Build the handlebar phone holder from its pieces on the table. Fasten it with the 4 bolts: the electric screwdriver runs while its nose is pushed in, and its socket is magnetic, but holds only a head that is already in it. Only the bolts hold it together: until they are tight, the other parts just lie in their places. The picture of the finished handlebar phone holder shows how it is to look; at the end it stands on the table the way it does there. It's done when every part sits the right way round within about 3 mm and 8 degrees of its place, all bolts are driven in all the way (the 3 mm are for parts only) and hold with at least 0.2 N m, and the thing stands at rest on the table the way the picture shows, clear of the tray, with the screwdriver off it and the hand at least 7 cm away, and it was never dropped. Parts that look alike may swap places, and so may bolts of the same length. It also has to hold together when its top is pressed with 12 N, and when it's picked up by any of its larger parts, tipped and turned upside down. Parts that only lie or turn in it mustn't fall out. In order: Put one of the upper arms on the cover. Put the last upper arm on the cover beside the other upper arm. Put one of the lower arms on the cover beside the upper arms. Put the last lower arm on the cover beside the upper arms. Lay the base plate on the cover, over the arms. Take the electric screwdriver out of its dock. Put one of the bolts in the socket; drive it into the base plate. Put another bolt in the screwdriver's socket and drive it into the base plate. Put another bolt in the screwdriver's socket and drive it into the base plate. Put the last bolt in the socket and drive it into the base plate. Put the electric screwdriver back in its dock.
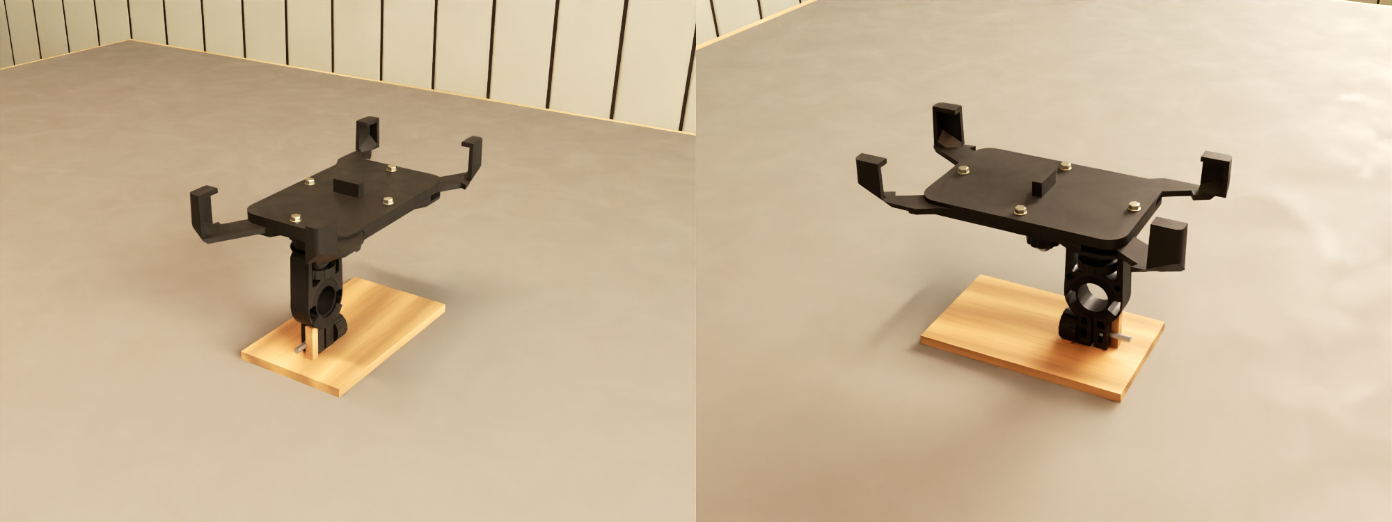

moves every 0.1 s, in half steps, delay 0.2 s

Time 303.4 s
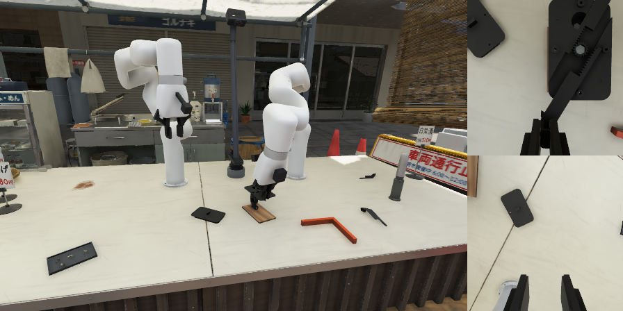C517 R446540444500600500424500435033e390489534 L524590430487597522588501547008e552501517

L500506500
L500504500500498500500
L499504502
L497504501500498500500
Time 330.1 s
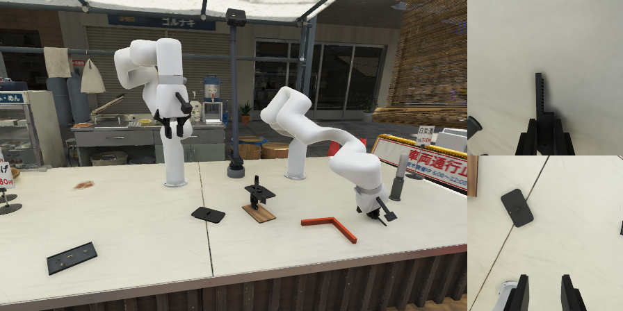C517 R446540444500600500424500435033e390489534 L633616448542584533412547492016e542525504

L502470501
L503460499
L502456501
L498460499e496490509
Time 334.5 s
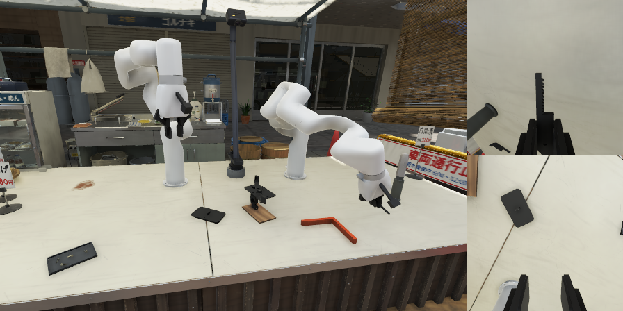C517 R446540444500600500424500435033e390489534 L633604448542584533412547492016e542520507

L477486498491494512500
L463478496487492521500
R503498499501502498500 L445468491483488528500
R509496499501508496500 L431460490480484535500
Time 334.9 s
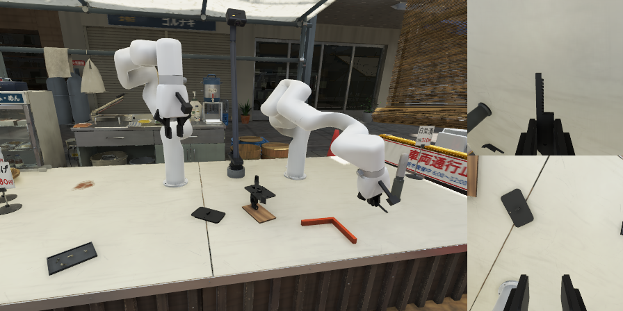C517 R446540444500600500424500435033e390489534 L628601448534589529409539486016e544515510

R520492497504516491495 L421456488478480541500e530440540
R532490495507526483500 L417450487477478547500
R544486492510536474500 L413452485479478548500
R558482490512544468506 L415448486479478548500e541448544
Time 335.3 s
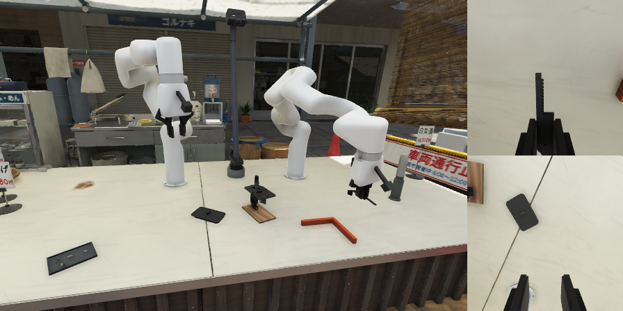C517 R450539444507600502418507444032e392488533 L612592445505598517405510470016e549502518

R566478490518550466500 L411450486481480548500
R571476489523554464500 L413446487483478549500
R572476487526554461500 L413446487484478552500
R570476487530552462500e505496487 L415448488486480552500e544468541
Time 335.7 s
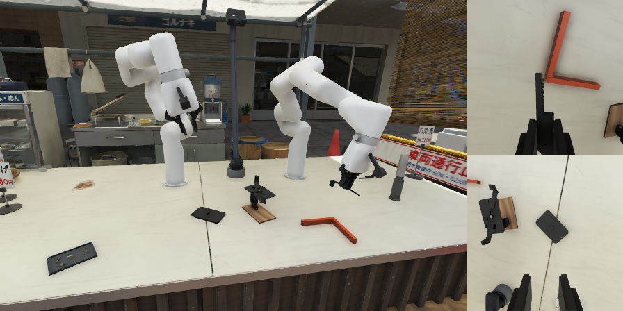C517 R463534442532595508408533478028e395486531 L594581442470595501414473457016e558492528

R570476487534550464500 L415446488488480553500
R572474487537546465500 L415446488490482552500
R570474487540544464500 L417446487490484552500
R572474486544544466500 L413444485491484555500
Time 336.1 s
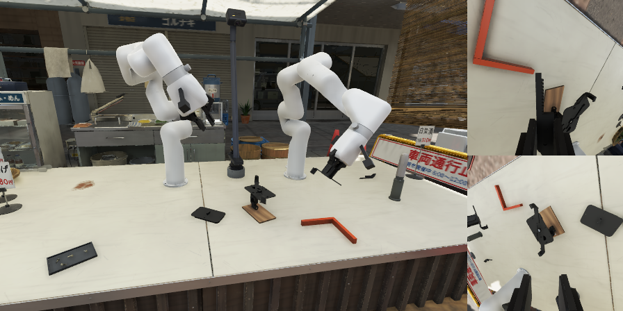C517 R478529439558581513419555520028e398485528 L576570440438577486437441450016e567486537

R570476487547540467500 L413446485491486555500
R571476489547534467500 L417446487494486554500
R567480488544532470500 L416444489494488554500
R566486492541526473500 L416442489495490556500e534496507
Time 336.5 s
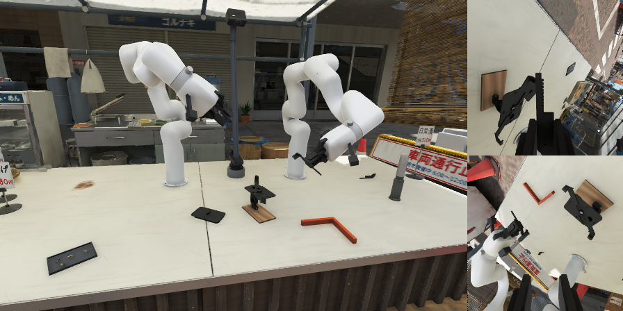C517 R493524436578560516444557560028e403483524 L558558436416548475470420448016e575483542

R561498498531518480500 L418444489495492556500
R554506500520512487500 L421446488496492554500
R549510506512506492500 L426452490496494548500
R538512506 L441462492497496540500
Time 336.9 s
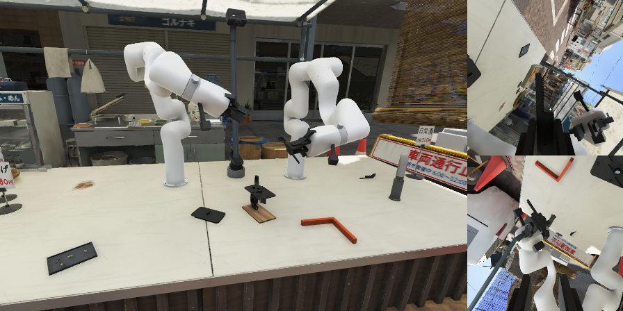C517 R506523435588545517461547579028e408482521 L541546434406511468507414450016e580483542

R528510505e503500493 L462472493497496529500
R517510505 L473484498498498521500
R508504501 L486492499499498513500
R504502501
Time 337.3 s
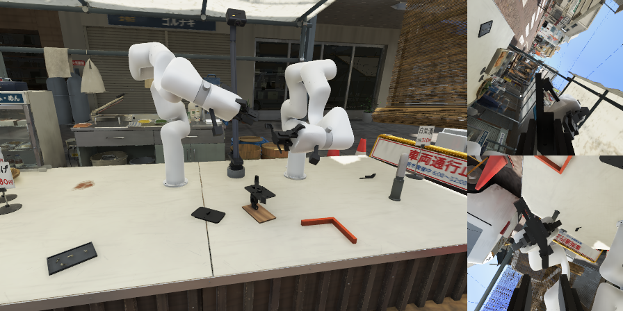C517 R512525436589543517462546580028e410482519 L531539433407489466527417452016e574484539

hold
hold
hold
hold
hold
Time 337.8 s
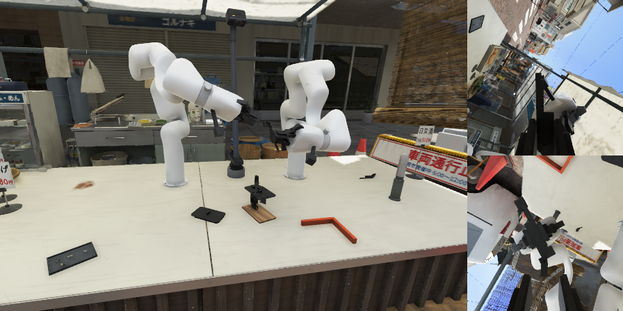C517 R512525436589543517463546580028e410482519 L531539433407487466529417452016e573484539

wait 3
R503502499
R506504500
R514506503500502500500
R520508504
R526512506
R526514504
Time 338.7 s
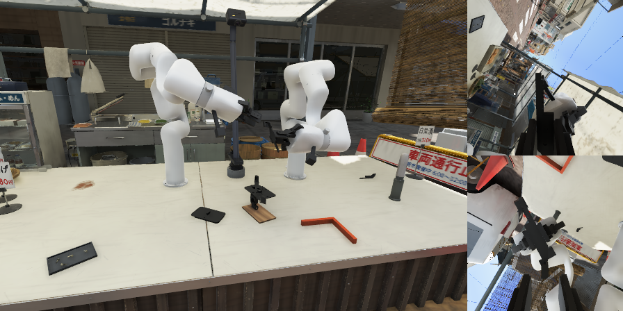C517 R514526437589542516463546581028e411482519 L531539433407487466529417452016e573484539

R525512503
R523510502
R516506502501502498500
R510506502
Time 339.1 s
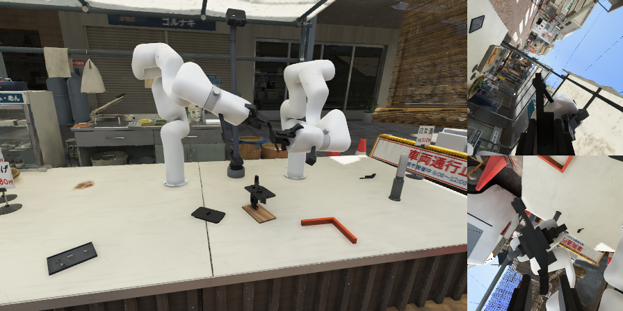C517 R520529437589542516463546581028e415482518 L531539433407487466529417452016e573484539

R506502500
hold
hold
R500500500500500500472
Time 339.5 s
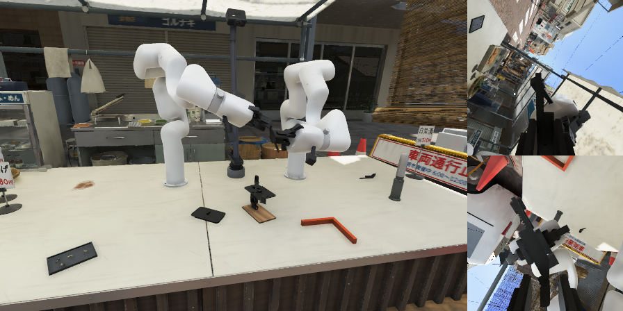C517 R522529438589542516464546581028e416482518 L531539433407487466529417452016e573484539

hold
hold
hold
hold
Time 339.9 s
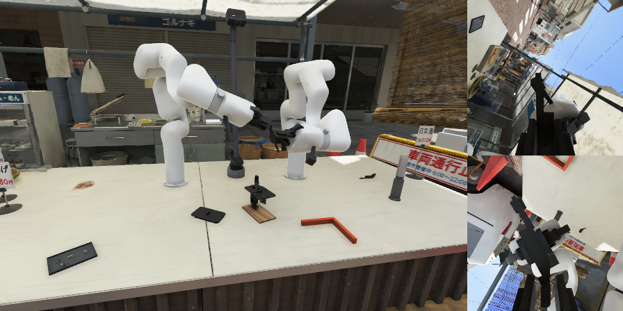C517 R522529438589542516464546581011e416482518 L531539433407487466529417452016e573484539

hold
hold
hold
hold
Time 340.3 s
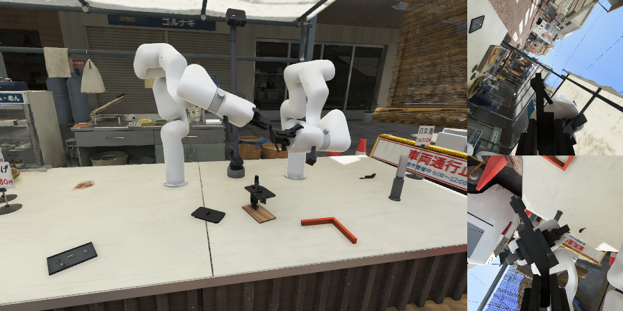C517 R522530438589542516464546581008e416482518 L531539433407487466529417452016e573484539

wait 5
L500500500500502500516
hold
hold
hold
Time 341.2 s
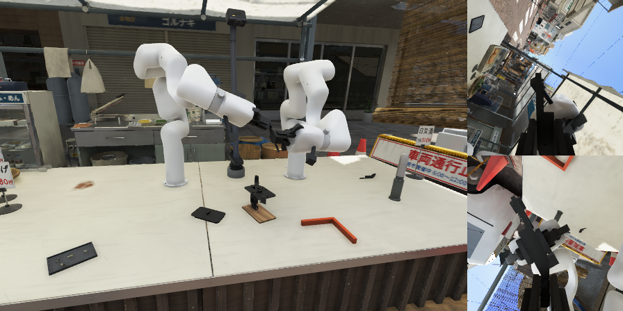C517 R522529438589542516464546581008e416482518 L530539433407487466529417452020e572484538

hold
hold
hold
hold
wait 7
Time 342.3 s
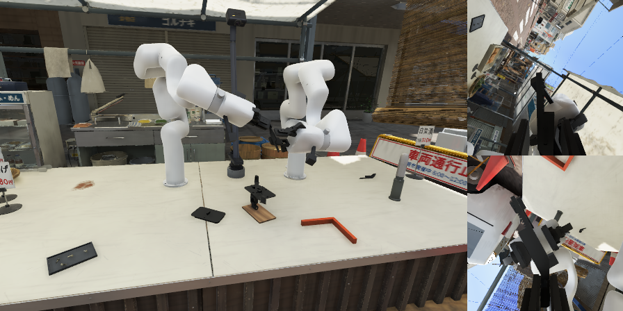C517 R522529438589542516464546581008e416482518 L531539433407487467529417452032e572484538

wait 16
L502500501
L507500503
L515500506
L528502511
R499502502497500501500 L540506518501500498481e520496508
R499508504492498503500 L557510525501498496500
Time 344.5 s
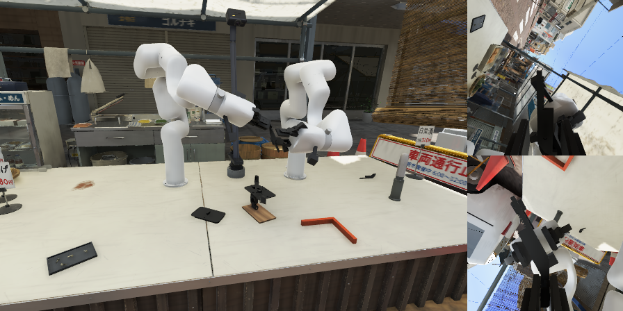C517 R522529438589542516464546581008e416482518 L534539434407487467529417452032e574484539

R494516509486496507500 L565512536504500495500
R491528518478492513500 L577514543507498492500e643494563
R486538525467488517500 L577516550510498487500
R483552532457484522500 L582514554510498485500
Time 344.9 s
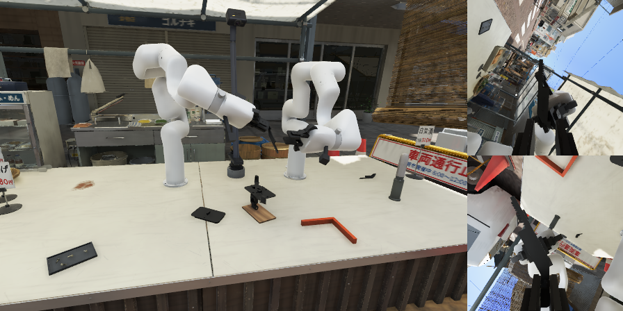C517 R521533440587548514459552575008e413482519 L547542441407491465527418449012e592482546

R478560534450480528500 L582514558511498483500
R478566539447476531500 L587516558514496482500
R478566539446474533500 L586516555514496482500
R476568538450472534500 L583518556513498484500
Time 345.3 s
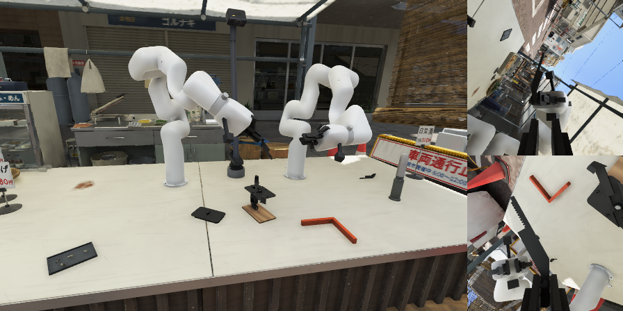C517 R517545447575566506439564547008e407483523 L565545453408504462520420444013e611486566

R476566540451470537500 L586518560513498484500
R476566540453468537500 L582518560513498484500
R476566540457466539500 L580518558513496484500
R475566542458464541500 L582518558513494484500
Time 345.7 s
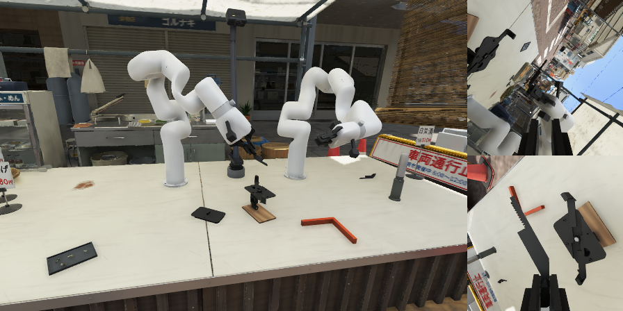C517 R511559455555583493418556508008e404483529 L582549465410518460512423437013e609489581

R476562538462464541500 L582520554513494484500e476506534
R476564538466464543500 L587524552514492482500
R478564534469466540500 L589530548516492481500
R482556529476470534500 L588532543517492479500
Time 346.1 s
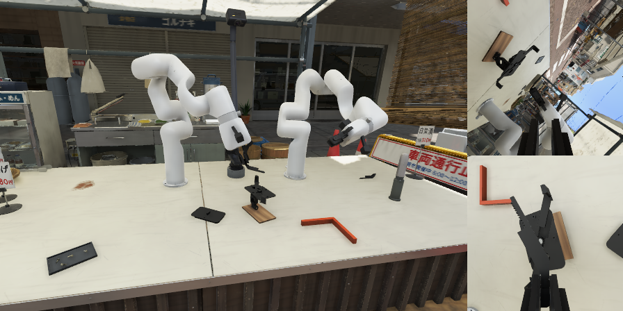C517 R506573463532592480408526473008e407483533 L600553477416532457507427432013e604491589

R487548523483478528500 L587536541518490477500
R490538515488486519500 L591538542518488477500
R494532509494492510500 L588538543516486476500e486494492
R499526504499496504500 L580538547515486478500
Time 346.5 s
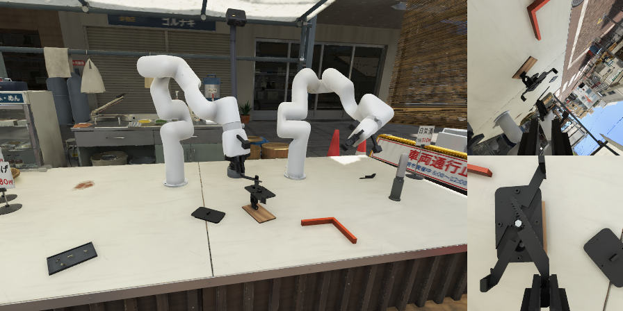C517 R503583468518594471411503455008e412482535 L619561486426550455502435424013e599489588

R499522504499498502500 L576538552515486478500
R500516500 L573540559513484477500
R500514500 L569538564513484477500
R500510500 L566538567513484477500
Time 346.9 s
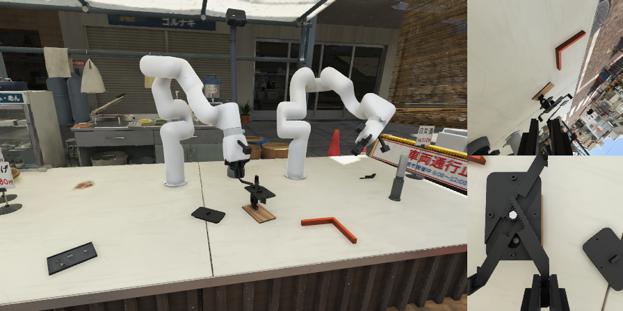C517 R503588469516594470412500453008e415482533 L635569497440565454501443418013e595488588

L563536568511484477500
R500502500 L562536572511482477500e473506515
L562536572509482478500
L559540573509484478500
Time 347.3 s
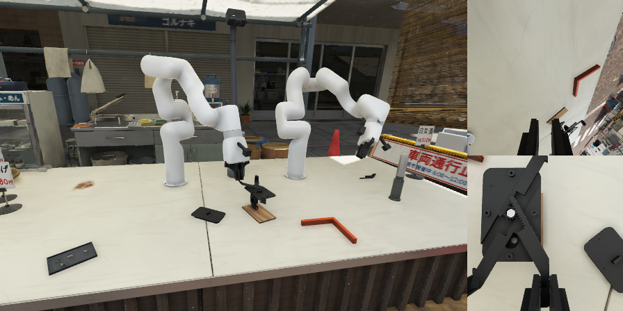C517 R503589469517594470412501453008e416481533 L649576512458577453503449414013e589489590

L557540574508484480500
L557540578508482480500
L555540578505482481500
L553542577505484481500
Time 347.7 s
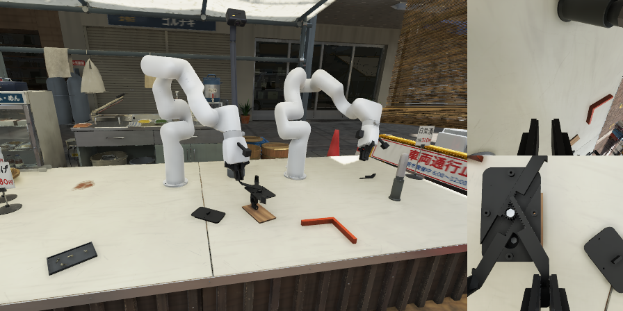C517 R503589469517594470412500453008e416481533 L661585528476585453507453412013e585489591

L554540575504484480500
L555540578504482480500
L553538573504484480500e511502504
L545532561502486484500
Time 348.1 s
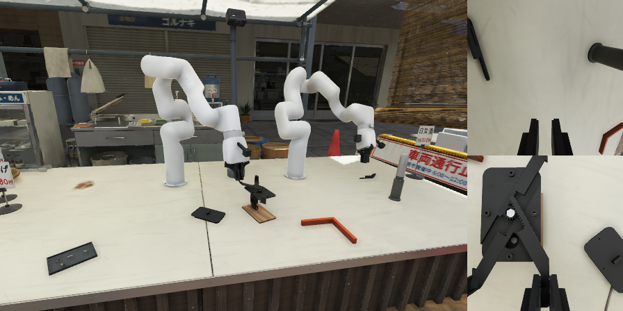C517 R503589469517594470412501453008e416481533 L673593544493588453511454412013e585488589

L537524549503488486500
L524514531502492490500
L515510517
hold
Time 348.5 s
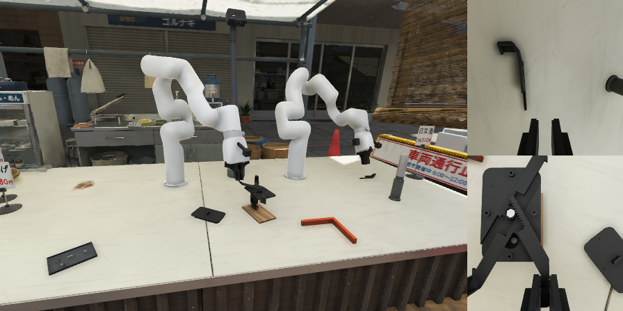C517 R503589469517594470412501453008e416481533 L680599555505589455514454412013e588489591

L503500499501500498500
hold
hold
L500500500
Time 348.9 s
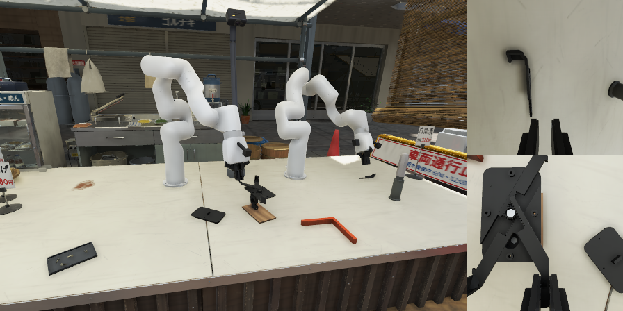C517 R503589469517594470412500453008e416481533 L681599556507589455514454412013e588489591

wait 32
R500502500
R500504500
R500506500
R500506500501502503500
R500506500
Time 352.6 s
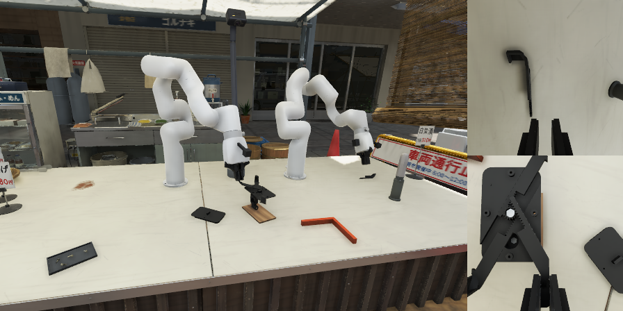C517 R503590469516594470412500453008e416481532 L681599556507589455514454412013e588489591

R501504498
R498506499
R500504500
R501504503
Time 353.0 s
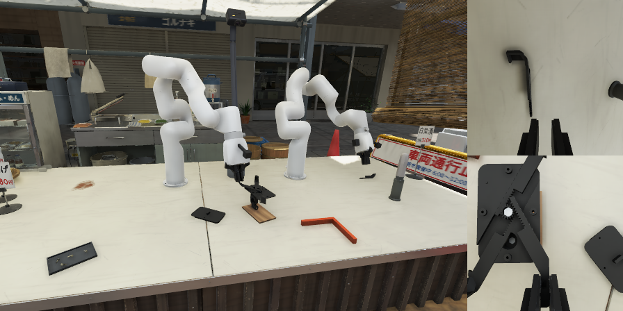C517 R503591469515594470411500454008e418481531 L681599556507589455514454412013e588489591

hold
R501502503
R501502503499502502500
hold
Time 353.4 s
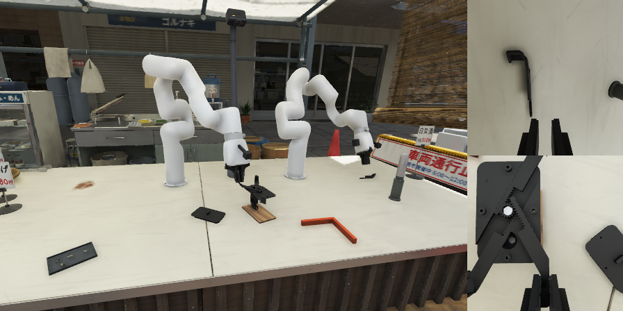C517 R503592469515594470411500454008e418481531 L681599556507589455514454412013e588489591

R502500501
R502500501503500499500
hold
R500502500
